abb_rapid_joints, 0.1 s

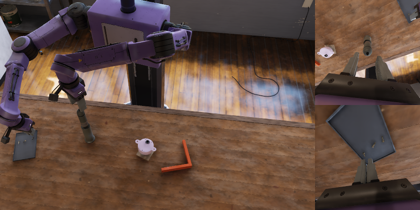R joints 76 40 96 66 -55 -118 -123, 566 -303 798, -24 -3 -97, 14 -99 0, 6. L joints 124 4 68 76 -22 -99 -109, 491 -46 1019, 0 0 -100, -38 -93 0, 46. Torso joints 688. Base. Camera 1067 488 1923, -58 -20 -79, -33 95 0
T_ROB_R: MoveAbsJ [75.7,40.1,96.1,65.6,-54.7,-118.3,-122.6], vmax, fine, tool0;
T_ROB_R: g_MoveTo 6.2;
T_ROB_L: MoveAbsJ [123.8,4.2,67.7,76.3,-22.1,-98.8,-109.3], vmax, fine, tool0;
T_ROB_L: g_MoveTo 46.3;
Set_torso [687.7];
Set_base [0.0,0.0,0.0];

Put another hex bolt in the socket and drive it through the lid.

T_ROB_R: g_MoveTo 8.1;
T_ROB_L: MoveAbsJ [122.0,4.1,67.0,77.4,-24.8,-95.9,-109.8], vmax, fine, tool0;
